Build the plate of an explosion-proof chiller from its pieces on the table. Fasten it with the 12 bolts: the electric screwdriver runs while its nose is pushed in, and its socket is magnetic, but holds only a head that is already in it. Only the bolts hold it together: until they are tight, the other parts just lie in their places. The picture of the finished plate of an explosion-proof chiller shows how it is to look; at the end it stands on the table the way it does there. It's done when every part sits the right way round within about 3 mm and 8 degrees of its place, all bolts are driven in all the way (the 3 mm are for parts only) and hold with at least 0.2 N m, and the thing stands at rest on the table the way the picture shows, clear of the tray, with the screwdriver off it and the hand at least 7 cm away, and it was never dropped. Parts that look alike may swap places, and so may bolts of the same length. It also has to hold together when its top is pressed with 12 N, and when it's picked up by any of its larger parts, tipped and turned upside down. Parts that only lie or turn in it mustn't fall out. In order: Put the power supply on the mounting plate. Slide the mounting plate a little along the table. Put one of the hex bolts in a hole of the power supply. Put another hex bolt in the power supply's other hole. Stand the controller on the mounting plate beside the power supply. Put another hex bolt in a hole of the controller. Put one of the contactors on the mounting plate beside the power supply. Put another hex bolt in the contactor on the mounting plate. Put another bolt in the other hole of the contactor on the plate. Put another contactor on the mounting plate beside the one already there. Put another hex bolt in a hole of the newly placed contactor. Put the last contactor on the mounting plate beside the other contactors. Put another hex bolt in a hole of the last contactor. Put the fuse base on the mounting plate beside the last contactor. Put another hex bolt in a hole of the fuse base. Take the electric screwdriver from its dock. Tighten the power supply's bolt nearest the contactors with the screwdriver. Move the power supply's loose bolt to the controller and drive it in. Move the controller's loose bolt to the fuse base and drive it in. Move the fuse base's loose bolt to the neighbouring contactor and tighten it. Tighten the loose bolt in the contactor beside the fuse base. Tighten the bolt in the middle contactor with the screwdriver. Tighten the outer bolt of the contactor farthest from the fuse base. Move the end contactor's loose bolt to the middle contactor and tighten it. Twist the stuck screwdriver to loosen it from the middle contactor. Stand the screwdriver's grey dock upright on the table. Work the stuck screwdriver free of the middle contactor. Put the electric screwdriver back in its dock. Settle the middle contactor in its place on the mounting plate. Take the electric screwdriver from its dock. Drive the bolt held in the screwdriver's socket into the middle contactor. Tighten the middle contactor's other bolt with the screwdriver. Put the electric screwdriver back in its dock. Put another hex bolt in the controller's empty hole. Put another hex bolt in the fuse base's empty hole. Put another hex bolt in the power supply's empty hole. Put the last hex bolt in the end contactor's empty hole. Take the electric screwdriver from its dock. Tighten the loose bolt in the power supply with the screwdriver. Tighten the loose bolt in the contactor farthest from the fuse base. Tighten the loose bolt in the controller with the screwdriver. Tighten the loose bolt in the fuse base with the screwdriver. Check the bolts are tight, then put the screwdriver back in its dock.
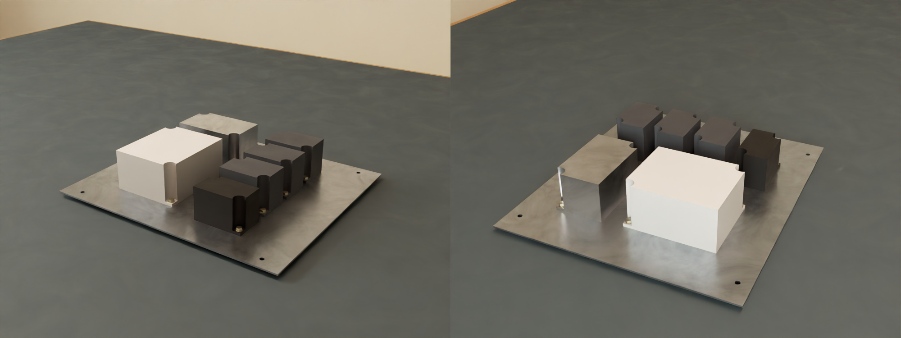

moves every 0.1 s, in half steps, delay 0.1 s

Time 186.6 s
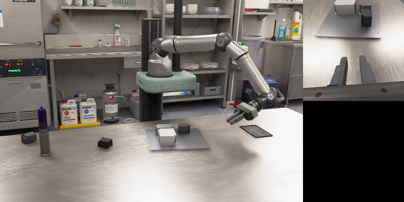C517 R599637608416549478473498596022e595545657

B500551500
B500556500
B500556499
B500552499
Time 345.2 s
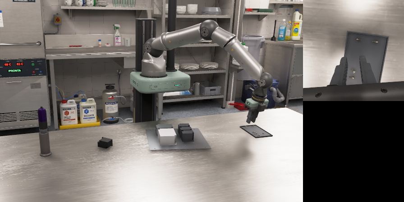C517 R628639619490597524590498543022e571528642

R506502498541556508500
R527508482541556505500
R536512475540556501500
R539514472539556493500
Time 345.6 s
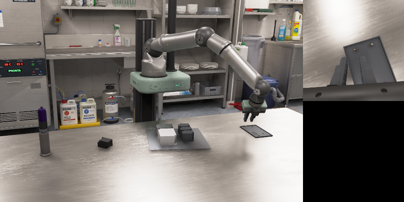C517 R628639619501584554600498501022e566539632

R544514468538556489500
R545514467537556487500
R544512468533552483500
R538508468527546482500
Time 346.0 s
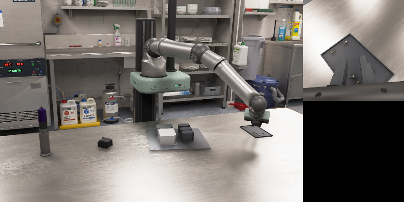C517 R637643612533565569591498458022e559558625

R526508472520536486500
R516506481512524490500
R509502492505512493500
R503502497
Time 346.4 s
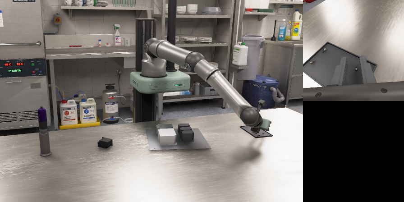C517 R642644606557549566576498435022e553566621

hold
hold
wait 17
R500500500500500500489
R500502500
